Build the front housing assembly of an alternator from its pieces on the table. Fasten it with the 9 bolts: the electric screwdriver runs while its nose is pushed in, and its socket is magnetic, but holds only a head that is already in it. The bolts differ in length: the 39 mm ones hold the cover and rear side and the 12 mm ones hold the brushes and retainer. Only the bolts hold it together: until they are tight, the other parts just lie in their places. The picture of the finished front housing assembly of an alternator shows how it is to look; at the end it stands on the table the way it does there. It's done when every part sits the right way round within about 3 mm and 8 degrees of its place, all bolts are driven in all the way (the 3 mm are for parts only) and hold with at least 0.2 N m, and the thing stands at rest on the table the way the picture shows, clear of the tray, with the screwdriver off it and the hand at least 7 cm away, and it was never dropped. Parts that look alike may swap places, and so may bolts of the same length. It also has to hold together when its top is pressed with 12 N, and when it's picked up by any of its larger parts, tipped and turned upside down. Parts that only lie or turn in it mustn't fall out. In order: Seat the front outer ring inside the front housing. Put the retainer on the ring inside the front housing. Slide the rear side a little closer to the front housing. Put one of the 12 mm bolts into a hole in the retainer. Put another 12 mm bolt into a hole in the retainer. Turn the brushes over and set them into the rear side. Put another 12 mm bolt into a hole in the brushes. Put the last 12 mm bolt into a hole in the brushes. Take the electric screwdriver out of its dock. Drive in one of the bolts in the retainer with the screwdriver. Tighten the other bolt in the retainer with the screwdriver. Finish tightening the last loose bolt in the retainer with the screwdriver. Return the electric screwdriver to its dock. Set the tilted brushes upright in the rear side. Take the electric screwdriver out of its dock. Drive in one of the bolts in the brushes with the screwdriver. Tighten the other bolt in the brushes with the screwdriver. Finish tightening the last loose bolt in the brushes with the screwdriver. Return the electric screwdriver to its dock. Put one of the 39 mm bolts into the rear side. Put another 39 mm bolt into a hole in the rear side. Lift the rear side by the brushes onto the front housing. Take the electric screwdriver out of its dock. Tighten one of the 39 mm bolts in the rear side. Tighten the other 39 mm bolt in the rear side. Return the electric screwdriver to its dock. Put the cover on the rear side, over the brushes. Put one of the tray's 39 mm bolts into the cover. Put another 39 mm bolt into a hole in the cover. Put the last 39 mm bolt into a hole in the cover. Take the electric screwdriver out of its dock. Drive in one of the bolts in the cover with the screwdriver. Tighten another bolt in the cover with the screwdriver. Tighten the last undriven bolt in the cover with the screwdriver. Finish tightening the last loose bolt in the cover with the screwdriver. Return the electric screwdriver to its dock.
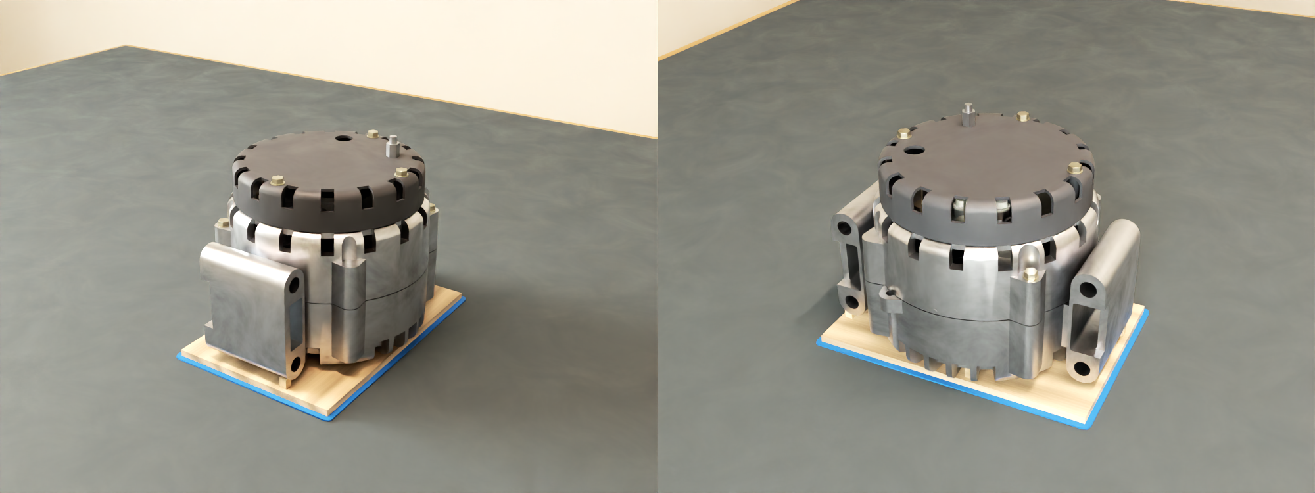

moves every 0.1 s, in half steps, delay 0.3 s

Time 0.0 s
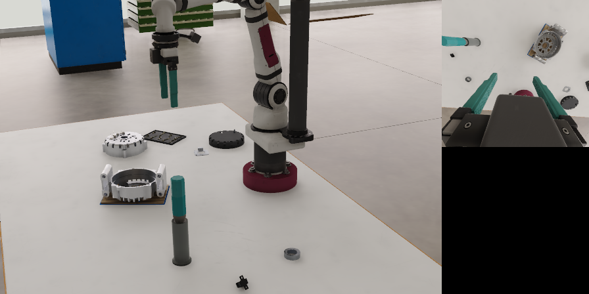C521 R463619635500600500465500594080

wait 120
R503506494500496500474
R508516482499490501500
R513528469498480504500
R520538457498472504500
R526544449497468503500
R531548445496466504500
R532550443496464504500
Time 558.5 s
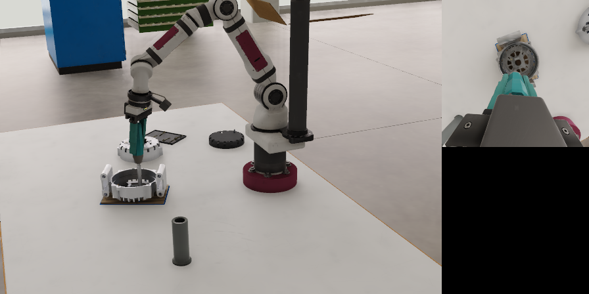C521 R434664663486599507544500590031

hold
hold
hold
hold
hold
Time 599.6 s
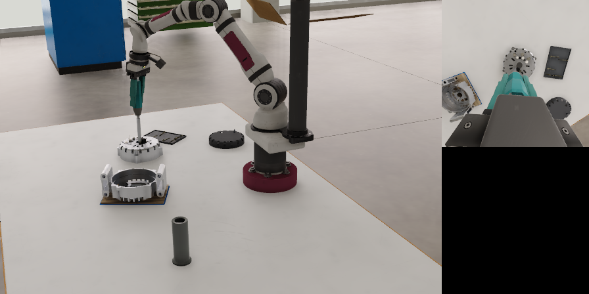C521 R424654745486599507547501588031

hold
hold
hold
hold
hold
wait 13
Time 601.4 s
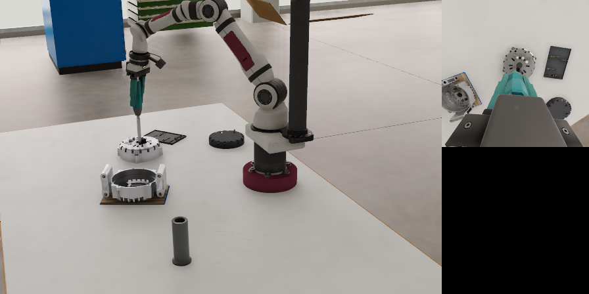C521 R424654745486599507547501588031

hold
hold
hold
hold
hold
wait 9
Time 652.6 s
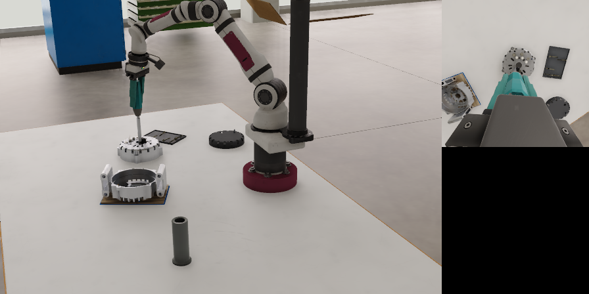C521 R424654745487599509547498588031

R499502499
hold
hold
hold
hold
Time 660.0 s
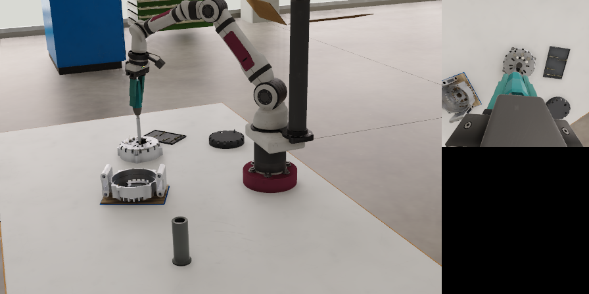C521 R424653744486599508547499588031

hold
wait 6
R499506499
R499510499
hold
hold
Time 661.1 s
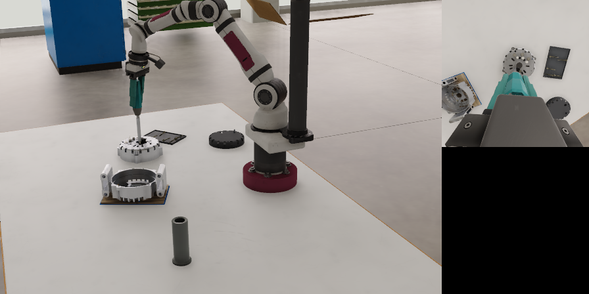C521 R424654744486599508547499588031

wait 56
R499510499
R499512499
hold
hold
hold
hold
hold
hold
hold
hold
hold
hold
hold
hold
hold
hold
hold
hold
hold
hold
hold
hold
hold
hold
hold
hold
hold
hold
hold
hold
hold
hold
hold
hold
hold
hold
hold
hold
hold
hold
hold
hold
hold
hold
hold
hold
hold
hold
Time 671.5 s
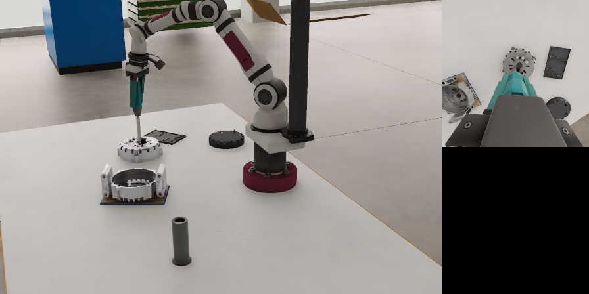C521 R424654744487599508547499588031

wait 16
R499508499
R499498499
R499486499
R499478499
R497472503
R494478508500502500500
R494490511
hold
hold
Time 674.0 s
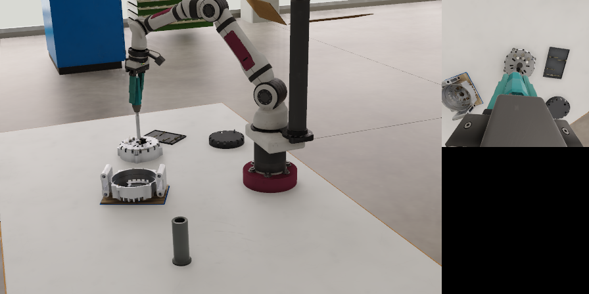C521 R423649745486599507547500588031

hold
hold
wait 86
R504492507500502500500
R510484517500504500500
R516488521500506500500
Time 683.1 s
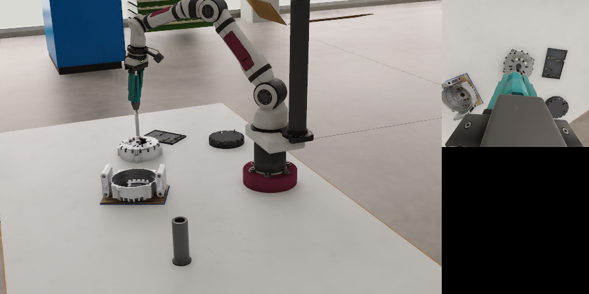C521 R423649746486599507548500588031

R519504518500506500500
R514510509
R507504502
hold
hold
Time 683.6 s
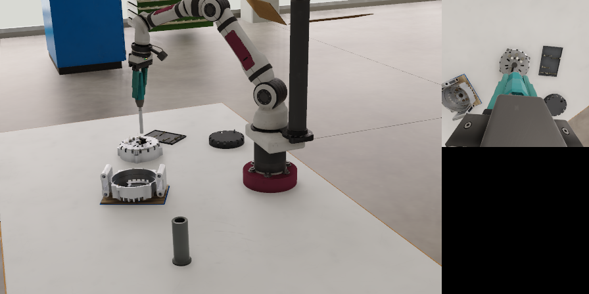C521 R426649750486599508551501586031

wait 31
R506502500
R511506498
R510510496
R506510497
R503508500
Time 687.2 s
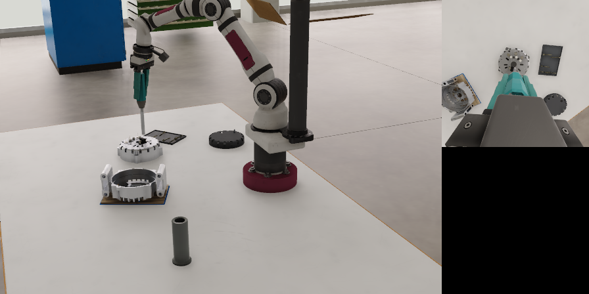C521 R428649750486599508551501586031

R501506501
R500504500
R501504499
hold
R499498499
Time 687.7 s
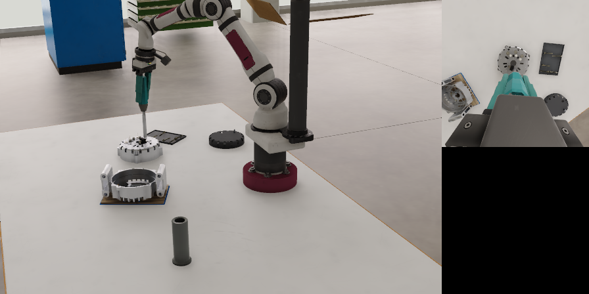C521 R428652749486599508551500586031

hold
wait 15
R500500500
hold
R500502500
R500504500
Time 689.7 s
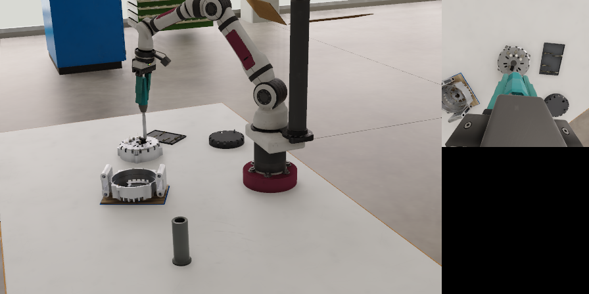C521 R428652749486599508551500586031

R501504501
R501506501
R500504500
hold
hold
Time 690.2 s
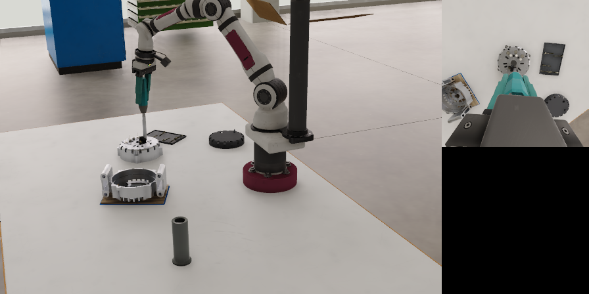C521 R428654749486599508551500586031

hold
hold
hold
hold
hold
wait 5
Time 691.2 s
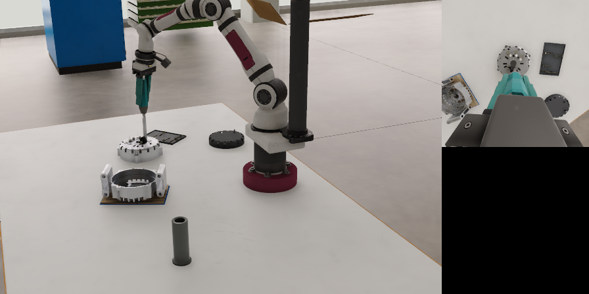C521 R428654749486599508551500586031

hold
hold
hold
hold
hold
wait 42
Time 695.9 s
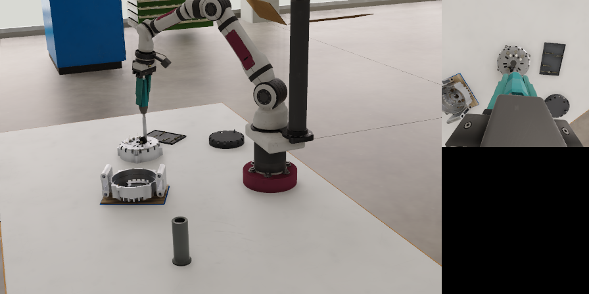C521 R428654749486599508551500586031

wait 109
R500498500
R499498501
R499496501
hold
hold
R500496500
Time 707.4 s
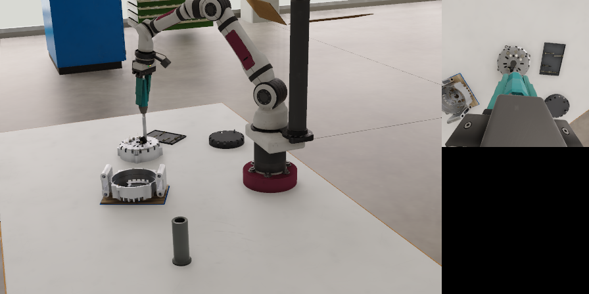C521 R428654749486599508551501586031

hold
R500496500
hold
R501496499
hold
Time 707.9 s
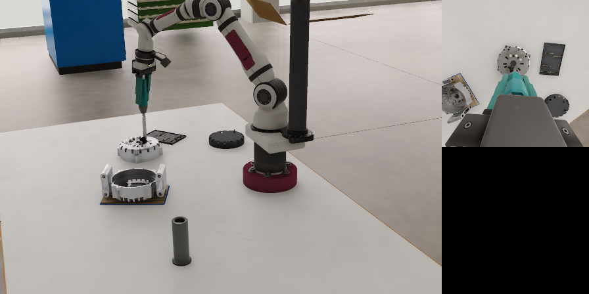C521 R428653749486599508551500586031

R500496500
hold
hold
hold
hold
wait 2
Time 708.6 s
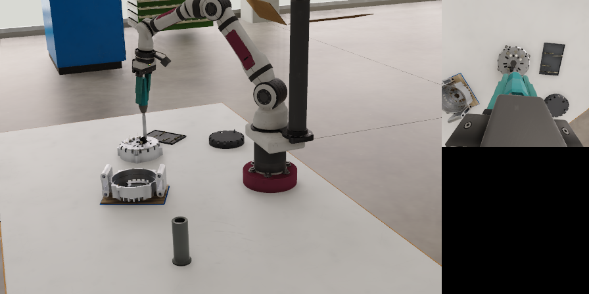C521 R428653749486599508551500586031

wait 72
R500496500
hold
R500494500
R500494500
R500494500
R501492499
R501492499
R500492500
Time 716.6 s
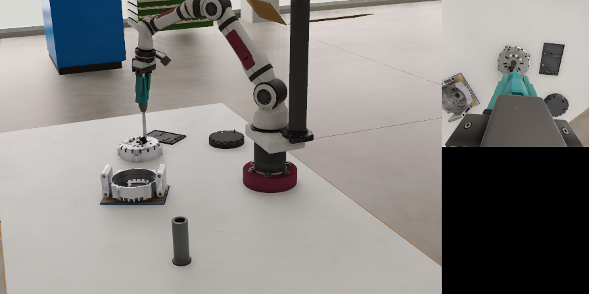C521 R428652749486599508551500586031

R500490500
R501490501
R501490501
R500490500
R500490500
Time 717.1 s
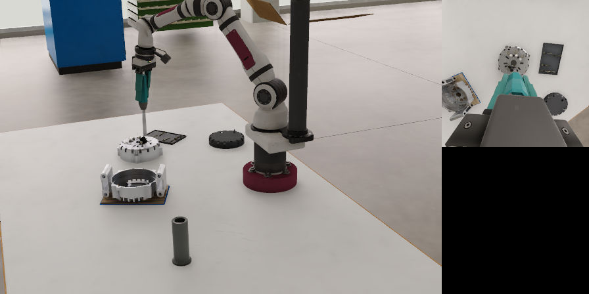C521 R429650749486599508551500586031

R500490500
R500492500
R499494499
hold
hold
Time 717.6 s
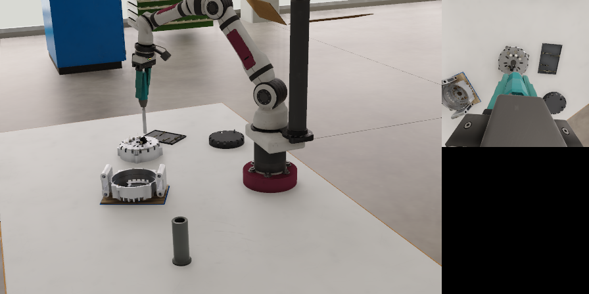C521 R429648749486599508551500586031

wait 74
R500482500
R500452500
R499442484
R499454457
R496474430
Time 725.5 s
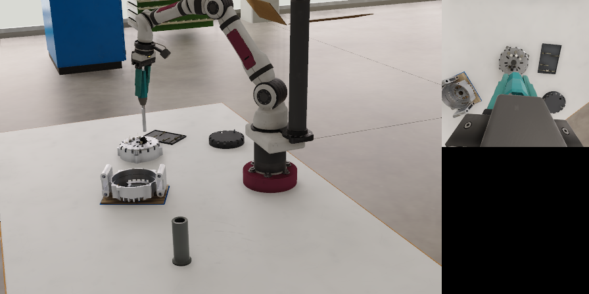C521 R428643749486599508551501586031

R497490408
R499498395499500499500
R502496390
R504496391
R505496393
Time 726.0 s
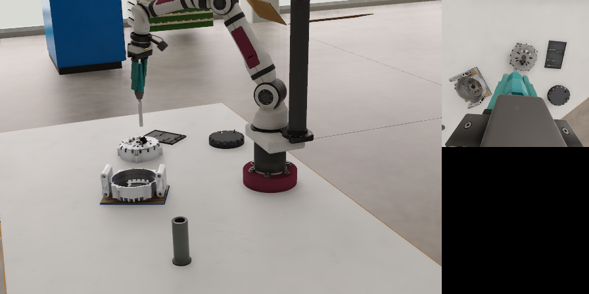C521 R428637729486599509551500586031

R509498394
R511500396
R513500396
R518498397
R522496396
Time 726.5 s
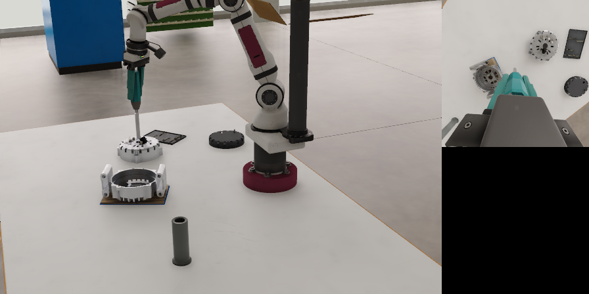C521 R430636697486599509551499586031

R525496394
R525496394
R525500396
R525500396
R523496395
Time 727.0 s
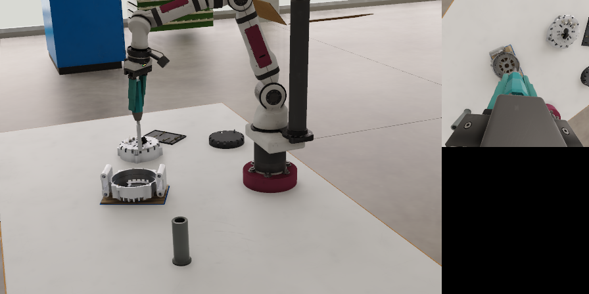C521 R435636672486599509551499586031

R522494393
R521496395
R522498396
R525498394
R528500394
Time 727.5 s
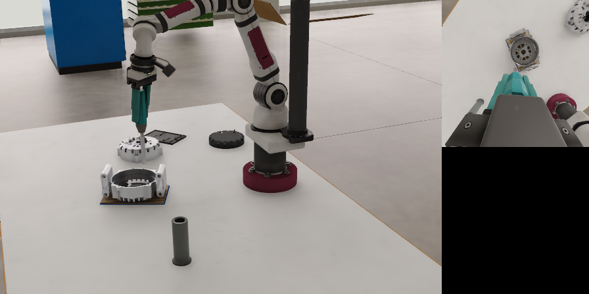C521 R442635641487599509551499586031

R531500394
R535500395
R540502399
R543502399
R543500396
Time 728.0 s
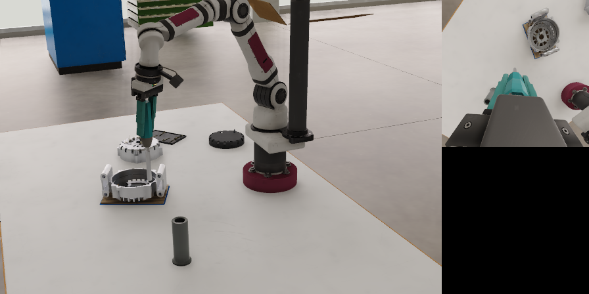C521 R449635615487599509551499586031

R545500397
R546500399
R547500406
R546502417
R540508437
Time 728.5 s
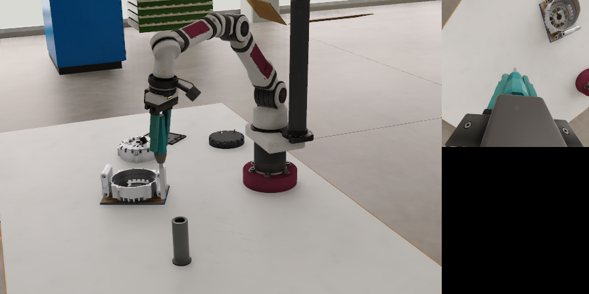C521 R461635588487599508551499586031

R526516460
R514520479
R505524493
R501528499
R499532501
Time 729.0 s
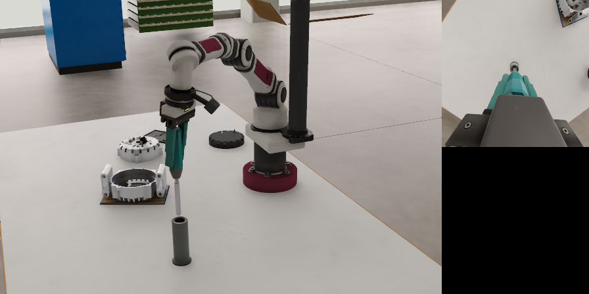C521 R469639573487599508551500586031

R501542501
R503558500
R503572500
R503574503
R503560503
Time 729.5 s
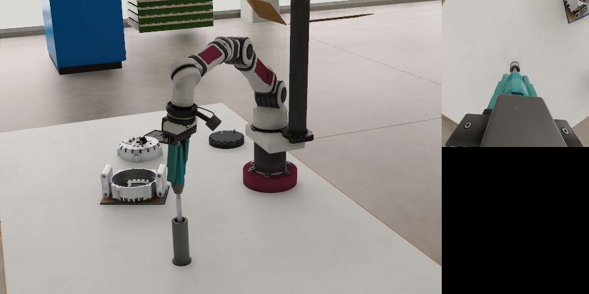C521 R470650573487599508551500586031

R500542500
R499530499
R499524499
R500516500
hold
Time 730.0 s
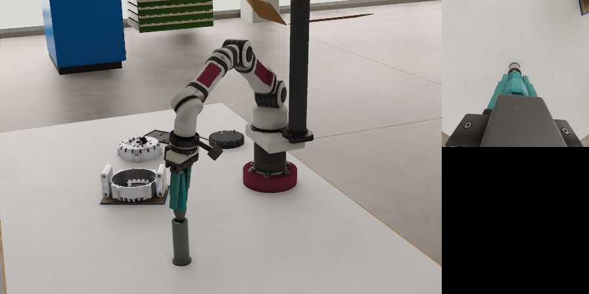C521 R470665573487599508551500586031

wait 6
R501504499500500500525
hold
hold
hold
hold
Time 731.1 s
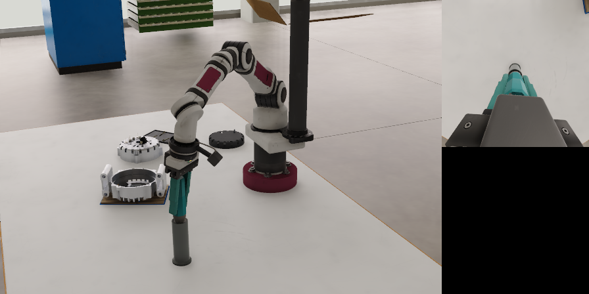C521 R470667573486599508551500586035

hold
R500490500
R503472500
R506452497
R509436495
R509430495
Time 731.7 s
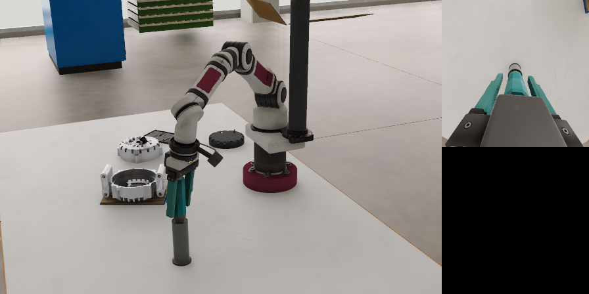C521 R470666573487599508551500586056

R509432495
R509444495
R507460496
R504478499
hold
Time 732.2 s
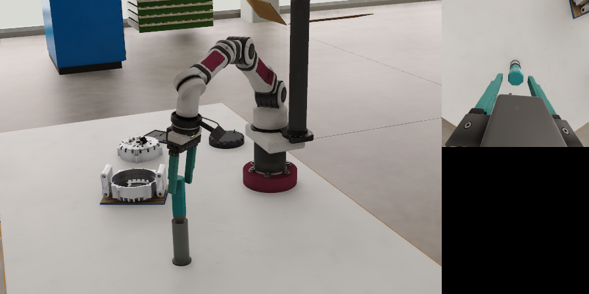C521 R472647572487599507551501586056

hold
R500500500
hold
hold
hold
hold
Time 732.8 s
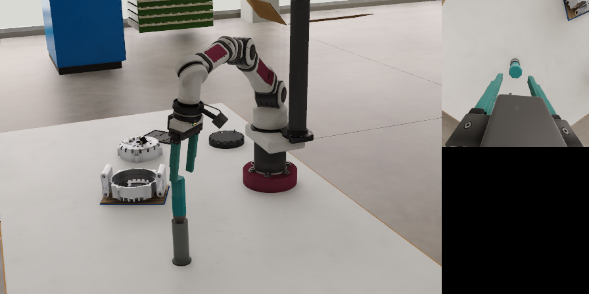C521 R473644571487599508551500586056

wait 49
R497496508500498500488
R490488528500496497500
R482478549499494496500
R477468567499492496500
R472460579499492496500
R472458588494490497500
R472462591492490497500
R472468594492492500500
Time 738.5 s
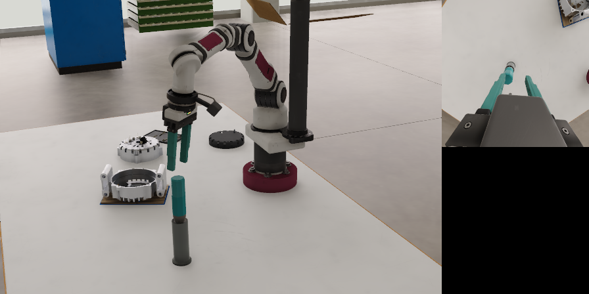C521 R468638586489599505546501589044

R467478592490492501500
R458490590487492504500
R451500588487494506500
R446510587488496508500
R448518585488498508500
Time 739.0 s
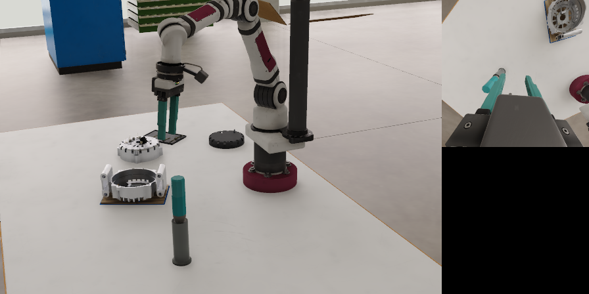C521 R460631608489599493538510592044

R448522585490500509500
R449524587492502512500
R452524587492504515500
R455526590495506518500
R459526594498506518500
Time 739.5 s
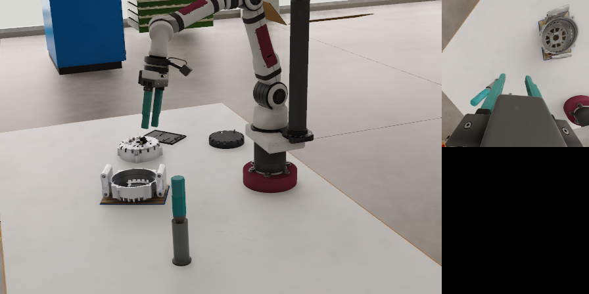C521 R445635633481596480535526590044

R463528599501508518500
R468532602502510520500
R473536601506510519500
R474538599509512516500
R477542599512512513500
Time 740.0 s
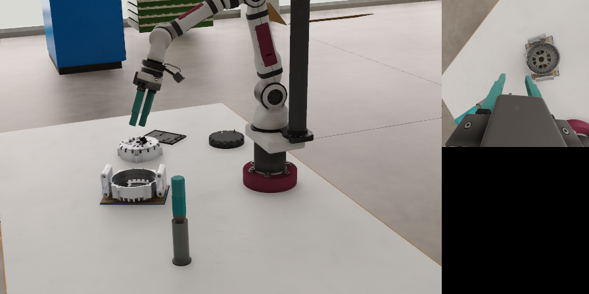C521 R435642656466591477535535587044

R480544600514512512500
R484544601518512511500
R487546601521512508500
R490546601521512508500
R495546602522512507500
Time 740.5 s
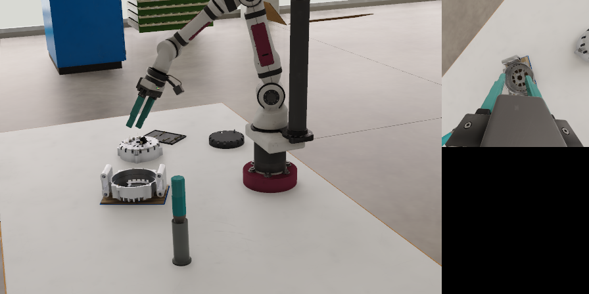C521 R429653683452587488539533586044

R502544603524512505500
R505546606524512503500
R509548608524512503500
R515548605522512504500
R521546603521510502500
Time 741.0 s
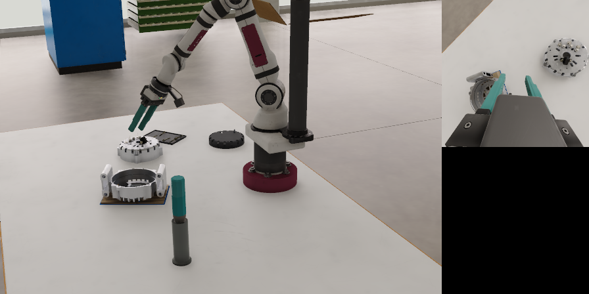C521 R428664710447584509546519587044

R522544596520510501500
R519536580517508501500
R514526560513506499500
R509514540510506499500
R505508520
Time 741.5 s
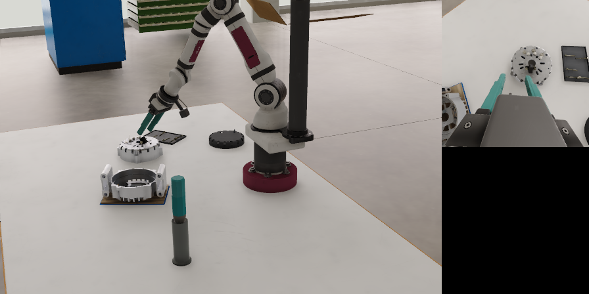C521 R432676736447580529553505585044

hold
hold
hold
hold
hold
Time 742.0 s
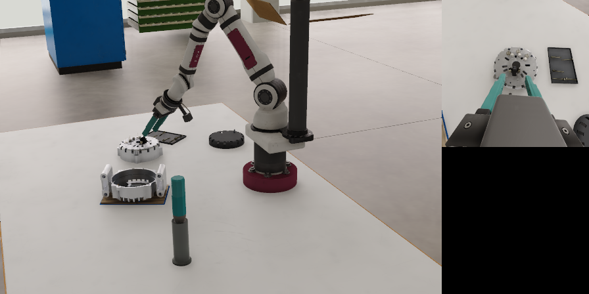C521 R433678743449579534556500583044

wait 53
R500500500501500501477
R499504501504498504500
R497508500504496507500
R497508500505496509500
R497508500505498509500
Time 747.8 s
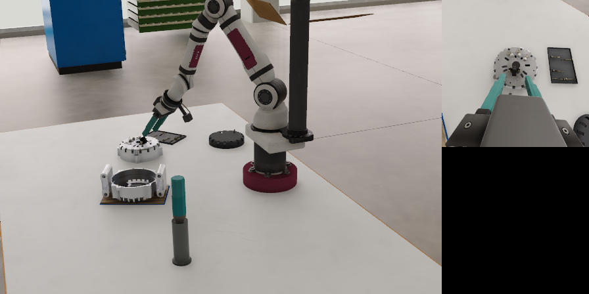C521 R433679743448578535555500583032

R497508500505498509500
R499508501505498509500
R499508501505498509500
R496510501504498507500
R491514505
